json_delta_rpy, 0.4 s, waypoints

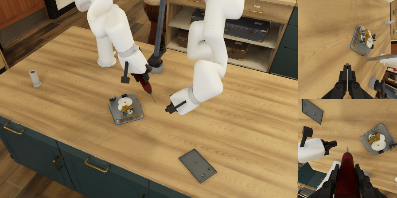R 457 130 1064, -26 25 -93, 0 -97 -26, 36. L 420 262 896, 0 -67 -75, -30 -71 64, 2. Camera 1240 533 1739, -67 -31 -68, -43 90 0

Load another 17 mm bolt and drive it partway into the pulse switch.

{"right": {"position": {"x": 0.0, "y": -0.2, "z": 1.3}, "rotation": {"roll": 0.1, "pitch": 0.1, "yaw": 0.0}, "grip": 0.23}, "left": {"position": {"x": -8.7, "y": -5.6, "z": 2.6}, "rotation": {"roll": -3.5, "pitch": -19.6, "yaw": -22.1}, "grip": 0.00}}
